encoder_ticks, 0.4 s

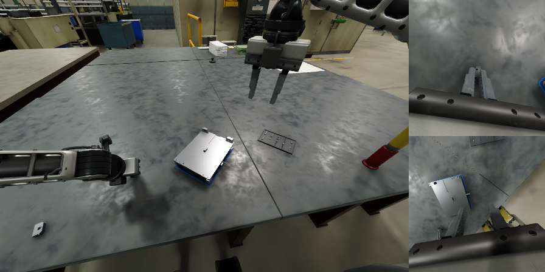R joints 114 48 -90 98 -72 105 95, 429 -223 292, 0 0 -100, -67 -74 0, 44. L joints 92 48 -121 119 43 -60 -90, 456 192 22, 50 0 -87, 1 -100 0, 10. Torso joints 342. Base. Head -10 42. Camera 122 -15 461, 73 -13 -67, -18 -98 0
3340,2594,1023,3165,1234,3242,3126,44,3098,2593,673,3401,2534,1366,1030,10,342,0,0,2048,1930,2531

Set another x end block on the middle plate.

3340,2594,1023,3165,1233,3242,3125,44,3139,2553,719,3439,2609,1269,1086,0,342,0,0,2048,1930,2531
